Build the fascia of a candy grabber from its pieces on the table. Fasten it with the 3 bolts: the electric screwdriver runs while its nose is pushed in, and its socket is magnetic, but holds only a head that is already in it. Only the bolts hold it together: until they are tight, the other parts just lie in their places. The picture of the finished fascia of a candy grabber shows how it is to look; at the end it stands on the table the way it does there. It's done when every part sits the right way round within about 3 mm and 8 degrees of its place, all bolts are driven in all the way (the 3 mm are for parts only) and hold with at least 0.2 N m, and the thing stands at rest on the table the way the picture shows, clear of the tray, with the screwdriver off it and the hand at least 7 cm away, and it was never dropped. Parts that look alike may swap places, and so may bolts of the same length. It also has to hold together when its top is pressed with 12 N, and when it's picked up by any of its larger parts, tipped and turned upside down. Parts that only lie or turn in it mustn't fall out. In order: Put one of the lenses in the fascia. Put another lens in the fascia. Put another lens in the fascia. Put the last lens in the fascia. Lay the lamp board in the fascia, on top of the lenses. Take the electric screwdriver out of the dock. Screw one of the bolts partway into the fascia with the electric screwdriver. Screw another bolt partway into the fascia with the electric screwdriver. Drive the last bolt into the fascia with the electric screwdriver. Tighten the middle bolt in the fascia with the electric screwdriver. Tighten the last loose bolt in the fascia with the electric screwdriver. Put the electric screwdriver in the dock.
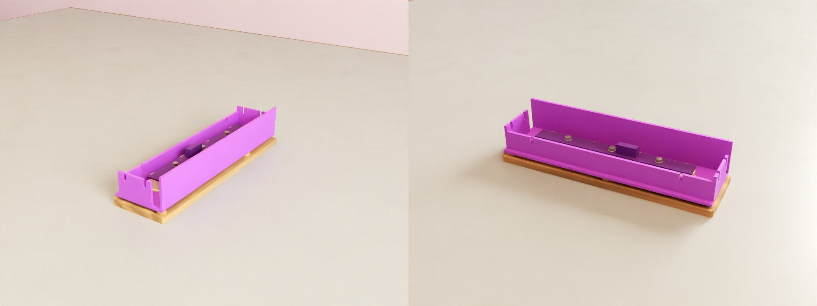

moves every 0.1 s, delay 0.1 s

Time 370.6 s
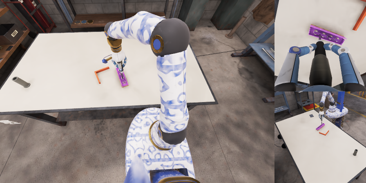C561 R472630372500600504484497599022t500480646i516509646m483509647e521540311

R500500499t498522488
R500500499t498522488
R500500500t498522488m528481479
R500500500t498522488
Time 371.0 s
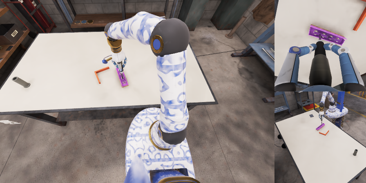C561 R472631372500600504484497599022t500480646i516509646m483509647e521540311

R500500500t498522488
Rt498522488
R500500500t498522488
Rt498522488
Rt498522488
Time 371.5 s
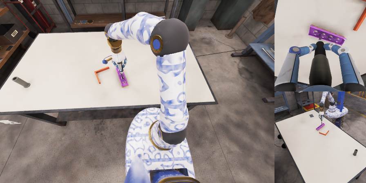C561 R472631372500600504484497599022t500480646i516509646m483509646e521540312

R500499500t498522488
Rt498522488
Rt498522488
Rt498522488
Rt498522488
Rt498522488
Rt498522488
Rt498522488i477487485
Rt498522488
Rt498522488
Rt498522488
Rt498522488
Rt498522488
Rt498522488
Rt498522488
Rt498522488
Rt498522488
Rt498522488
R501499500t498522488
Rt498522488
Rt498522488
R501499499t498522488
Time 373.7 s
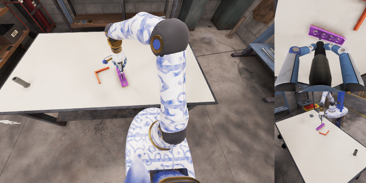C561 R472631372500600504484497599022t500480646i516509646m483509646e521540312

Rt498522488
R501500499t498522488
Rt498522488
R501500500t498522489
Rt498522488
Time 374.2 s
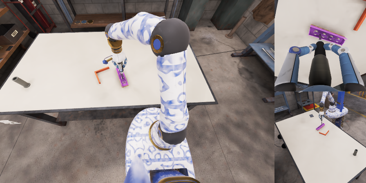C561 R472631372500600504484496599022t500480646i516509646m483509646e521540311

R501499501t498522489
R500499501t498522489
R499499500t498522488
Rt498522488
R499500499t498523488
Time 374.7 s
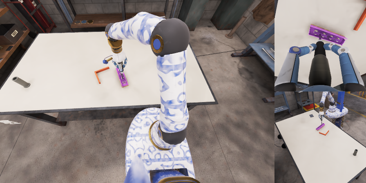C561 R472631372500600503484497599022t500480646i516509646m483509646e521540312

R500500499t498523488
R501499499t498522488
Rt498522488
R501499500t498523488
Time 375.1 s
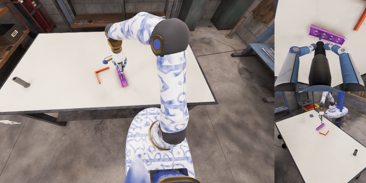C561 R472631372500600504484496599022t500480646i516509646m483509646e521540311

Rt498523488
Rt498523488
R500500500t498522488
R499499500t498522488
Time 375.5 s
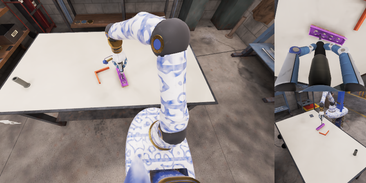C561 R472631372500600504484497599022t500480646i516509646m483509646e521540311

R499499501t498522488
Rt498523488
R500500499t498522488
Rt498522488
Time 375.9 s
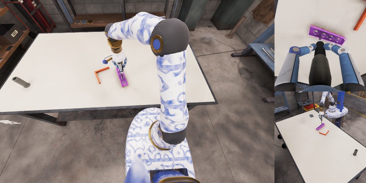C561 R472631372500600504484497599022t500480646i516509646m483509646e521540311

R501499499t498522488
Rt498523488
R501499500t498523488
R501499501t498523488
R500499501t498522488
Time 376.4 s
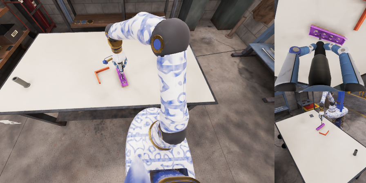C561 R472631372500600504484496599022t500480646i516509646m483509646e521540311

Rt498522488
R499500500t498522488
R499499500t498523488
R500499500t498522488
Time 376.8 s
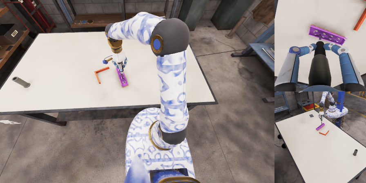C561 R472631372500600504484497599022t500480646i516509646m483509646e521540312

Rt498523488
Rt498522488
Rt498523488m528482480
Rt498523488
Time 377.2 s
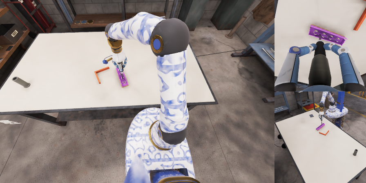C561 R472631372500600504484497599022t500480646i516509646m483509646e521540311

Rt498523488
Rt498523488e486497490
Rt498523488
Rt498523488
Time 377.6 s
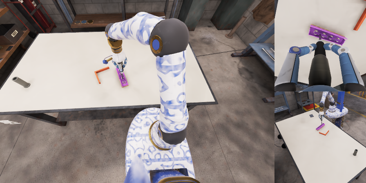C561 R472631372500600503484497599022t500480646i516509646m483509647e518539310

Rt498523488
Rt498523488
Rt498523488
Rt498523488
